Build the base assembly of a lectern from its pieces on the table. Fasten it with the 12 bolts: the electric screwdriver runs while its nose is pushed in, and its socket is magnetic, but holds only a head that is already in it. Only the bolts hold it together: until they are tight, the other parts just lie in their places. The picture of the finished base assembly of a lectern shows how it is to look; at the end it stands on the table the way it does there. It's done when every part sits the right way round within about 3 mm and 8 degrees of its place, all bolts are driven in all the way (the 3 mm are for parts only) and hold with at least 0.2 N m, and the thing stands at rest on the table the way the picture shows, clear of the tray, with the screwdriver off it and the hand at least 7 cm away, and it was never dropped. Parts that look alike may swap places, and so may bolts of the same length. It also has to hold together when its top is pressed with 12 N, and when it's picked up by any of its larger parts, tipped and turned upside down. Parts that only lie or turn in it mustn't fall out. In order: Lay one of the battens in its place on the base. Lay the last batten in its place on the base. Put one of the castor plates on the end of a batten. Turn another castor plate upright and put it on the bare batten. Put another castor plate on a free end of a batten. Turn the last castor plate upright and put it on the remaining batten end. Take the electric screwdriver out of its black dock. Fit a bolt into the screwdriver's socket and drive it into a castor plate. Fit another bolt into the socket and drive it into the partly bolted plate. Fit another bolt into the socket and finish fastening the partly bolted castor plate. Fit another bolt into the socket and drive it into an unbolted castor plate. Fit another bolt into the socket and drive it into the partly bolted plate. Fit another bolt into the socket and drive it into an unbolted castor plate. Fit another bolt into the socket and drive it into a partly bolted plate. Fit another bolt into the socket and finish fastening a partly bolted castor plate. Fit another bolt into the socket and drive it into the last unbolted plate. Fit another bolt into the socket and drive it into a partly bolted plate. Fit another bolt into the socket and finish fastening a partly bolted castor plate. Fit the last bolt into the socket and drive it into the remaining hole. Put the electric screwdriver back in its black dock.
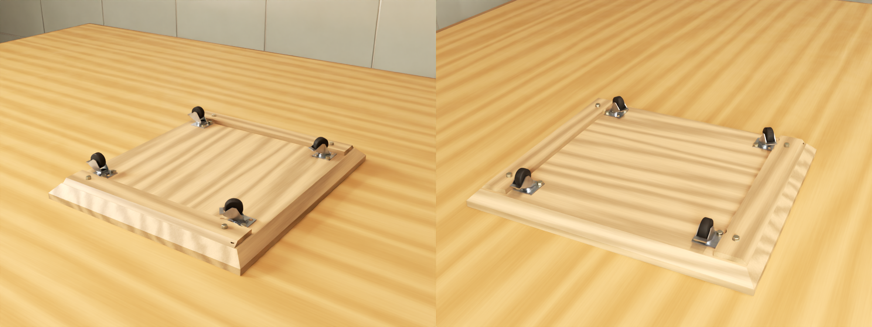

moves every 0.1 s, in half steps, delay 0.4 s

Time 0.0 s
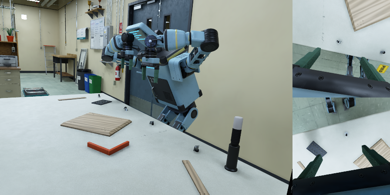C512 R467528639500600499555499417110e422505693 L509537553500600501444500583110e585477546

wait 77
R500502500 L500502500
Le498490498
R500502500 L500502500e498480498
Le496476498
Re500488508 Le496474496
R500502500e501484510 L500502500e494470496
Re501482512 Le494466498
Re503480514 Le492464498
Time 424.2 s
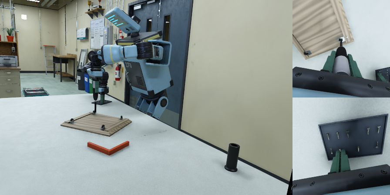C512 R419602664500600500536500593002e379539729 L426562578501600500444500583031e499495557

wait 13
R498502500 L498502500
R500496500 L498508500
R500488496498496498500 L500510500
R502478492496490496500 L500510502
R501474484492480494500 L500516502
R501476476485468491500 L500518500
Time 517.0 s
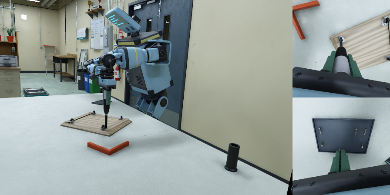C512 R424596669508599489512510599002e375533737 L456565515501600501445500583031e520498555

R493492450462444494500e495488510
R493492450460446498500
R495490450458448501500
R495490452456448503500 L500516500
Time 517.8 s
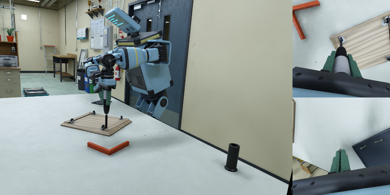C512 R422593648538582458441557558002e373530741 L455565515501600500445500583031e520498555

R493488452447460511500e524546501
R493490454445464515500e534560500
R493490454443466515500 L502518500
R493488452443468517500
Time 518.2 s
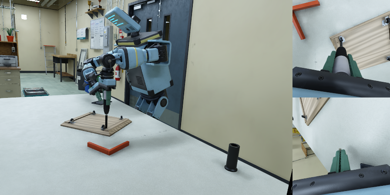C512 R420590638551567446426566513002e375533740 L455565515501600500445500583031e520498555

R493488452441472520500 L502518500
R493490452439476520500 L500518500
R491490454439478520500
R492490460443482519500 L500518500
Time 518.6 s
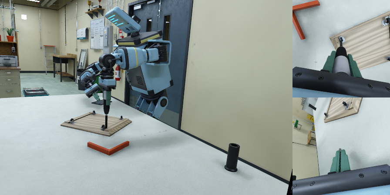C512 R419587628560548436422553467002e382546739 L455565515501600500445500583031e520498555

R492490466449486519500
R494494472461490514500
R497496480475494510500 L502518500
R497498490486496505500
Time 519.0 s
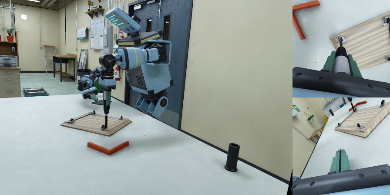C512 R417585619566527430425520437002e393557732 L455565515501600500445500583031e520498555

R498498496494498502500
L500520500
hold
hold
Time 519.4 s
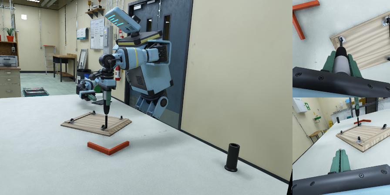C512 R416584615568516429428500431002e397560727 L455565515501600500445500583031e520498555

hold
hold
hold
hold
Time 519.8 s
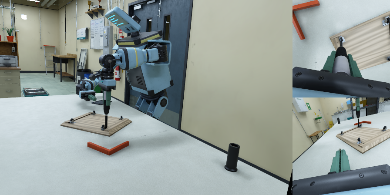C512 R416583615568516429428500431002e398560727 L455565515501600500445500583031e520499555

hold
hold
hold
hold
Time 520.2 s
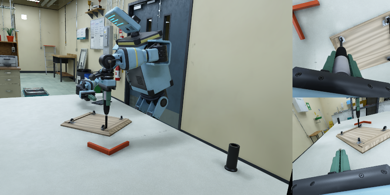C512 R416584615568516429428500431002e397560727 L455566515501600500445500583031e520499555

hold
hold
hold
hold
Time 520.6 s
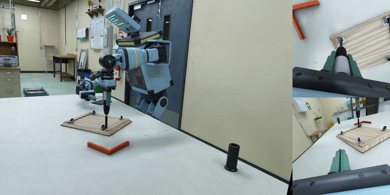C512 R416583615568516429428500431002e397560727 L455566515501600500444500583031e520499555

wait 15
L500510500
L500502500
L500484500
L500468502
R500500500 L498452508e508476500
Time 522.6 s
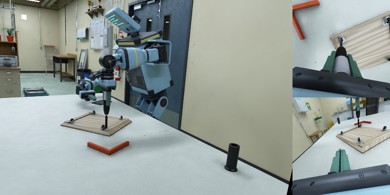C512 R416584615568516429428500431002e397560727 L455566515501600500445500583031e520499555

L495446518
L486452537
L477462555
R500502500 L470474576
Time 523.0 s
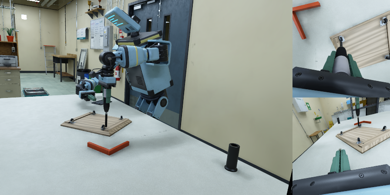C512 R416583614568516429428500431002e397560727 L455559515500600501445500583031e521496555

L461480590
L458484599e484488501
L456486599
L456484599
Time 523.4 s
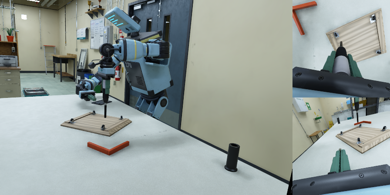C512 R416584614568516429428500431002e397560727 L451551527500600500445500583031e523493555

L460488599
L462484598e462486502
L464484598
L462484596
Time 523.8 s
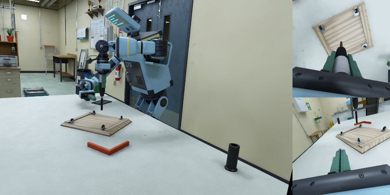C512 R416584614569516429428500431002e398560727 L441548548501600500445500583031e518491555

L460484597
L460490597e439486514
L462488594
L462486596
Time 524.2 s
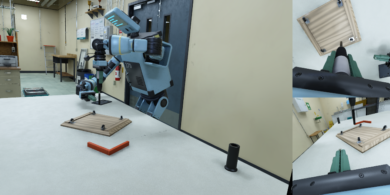C512 R416583614568516429428499431002e397561727 L433544569501600500445500583031e509488556

L464488596
L463488592e432482530
L463488588
L468492574
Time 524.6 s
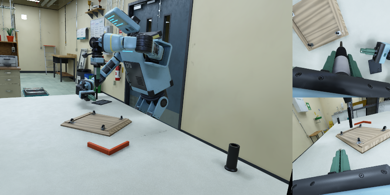C512 R416584614568516429428500431002e397561727 L424542590501600500445500583031e494486560

L477498553
L486502531
L493504514
L498504506
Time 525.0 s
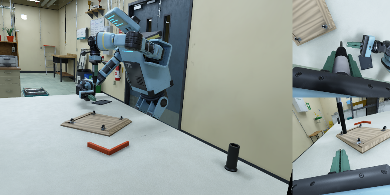C512 R416584614568516429428500431002e397561727 L416540609501600500445501583031e480483566

hold
hold
hold
hold
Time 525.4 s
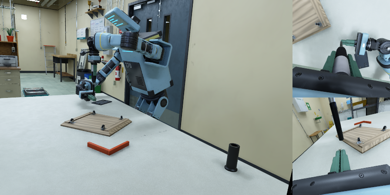C512 R416584614568516429428500431002e397561727 L414541614501600500445500583031e476483568

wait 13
L500500502
L504504506
L508510508
L508516506
L506518504
L502516502
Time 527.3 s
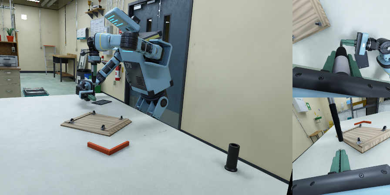C512 R416584614568516429428500431002e397561727 L414541614501600500445500583031e476484568

L498512500
L496508500
L498506498
L504502498
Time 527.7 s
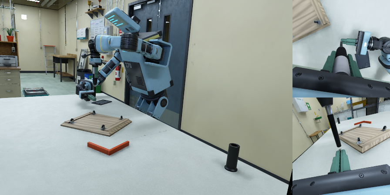C512 R416584614568516429428500431002e397561727 L416545615501600500445500583031e476486568

L508502502
L504502506
L498502508
L494502504
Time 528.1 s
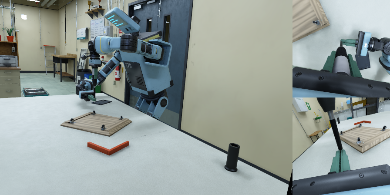C512 R416584614568516429428500431002e397561727 L415547615501600500445500583031e476487568

L494502498
L498502496e504496500
L502502496
L502502500
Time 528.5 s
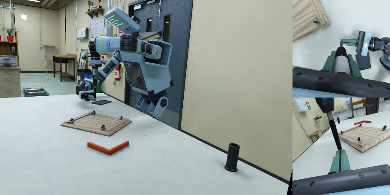C512 R416584615568516429428500431002e397561727 L416547616501600499445502583031e475487568

L502508502
L500510502
R500496500498500498500 L500514502
R500496498494500494500 L500512500
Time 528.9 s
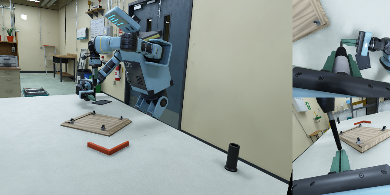C512 R416584614568517429428500431002e398560727 L416547615501600500445501583031e476486568

R502494498487502489500
R502494498485500487500
R502494498487500489500
L500500500
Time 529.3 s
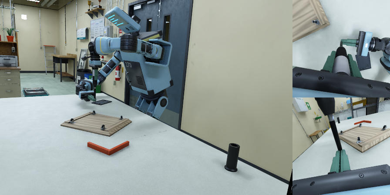C512 R416584614569515429428500431001e398560727 L416548615501600500445501583031e476487568

L500498500
R500496500
L500502502
hold
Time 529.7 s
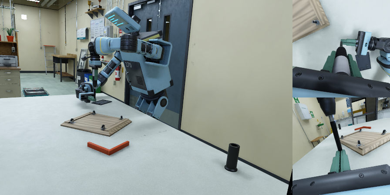C512 R416584614569505427427500431002e402563725 L415548615501600500445500583031e476487568

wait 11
R500498500500500500514
R500498500500500500510
hold
hold
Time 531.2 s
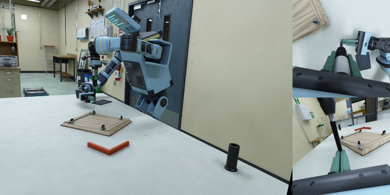C512 R416584614569504428428500431002e402563725 L415548615501600500445501583031e476486568

L500496500
L500490500
L500480500
L500470500
L500468500
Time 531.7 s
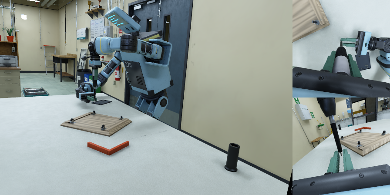C512 R416584614569504428428499431012e402563725 L415548615501600500445500583031e476487568

L500474500
L500484500
L500492500
hold
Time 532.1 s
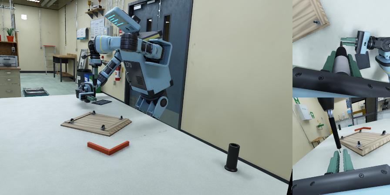C512 R416584614569504428427499431012e402563725 L415544615501600500445500583031e476484568

hold
hold
hold
hold
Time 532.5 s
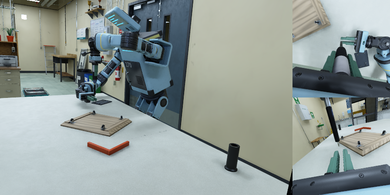C512 R416584614569504428428500431012e402563725 L415541615501600500445500583031e477484568

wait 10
R500502502502500498503 L502498498
R502502508512500495500 L505498488
R503504518524502493500 L510500473
R502506530541506488495 L517502451
R503508542555510483500 L524504434e548502473
R501508552565516480500e434448562 L528504424
R503510558569518478500 L527504422
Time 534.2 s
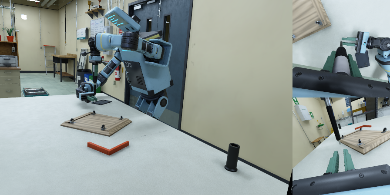C512 R416584616569509428427508432015e400562728 L417541612501600500445500583031e479484567

R501506556567522480500 L527504422
R505512556565524480500 L529510422
R503508552563528482500 L528506424
R503508552559530484500 L526506428
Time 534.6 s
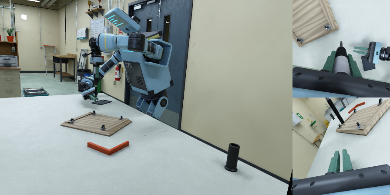C512 R417586627564533430425546453009e387552740 L422542597500600500445500583031e491485561

R501506550555532485500 L526506430
R501506550551534487500 L526506432e540502492
R501506548549536489500e474442502 L524506434
R503506548550538491500e484460503 L524504434498498500500
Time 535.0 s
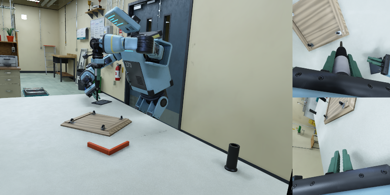C512 R418588638556556439427568496009e376536746 L428544580501600501445500583031e502488557

R501504550550540493500e499492516 L526504432
R503508554550546495500e512524525 L528506426
R501508558552554497500e515532521 L527506420500500500500
R502506562554562499500e513528515 L529508412
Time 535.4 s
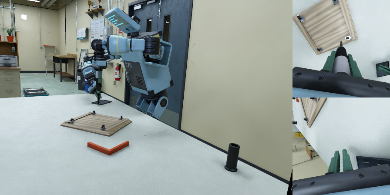C512 R418589649545573449437567540009e371525747 L434546566501600500445500583031e510489556

R502506568554570503500 L532508404
R502508572551576509500 L534508400
R502506572547576513500 L532506400
R502508566541570514500e503512484 L531508408
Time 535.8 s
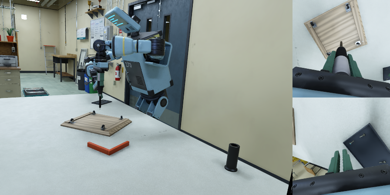C512 R418590662530589466464544582009e374530752 L440548548501600501444500583031e517490555

R501510558535562514500 L527510420
R501514544525548513500 L520512437
R502516530517532509500 L513514455
R501516516510516503500 L507514478
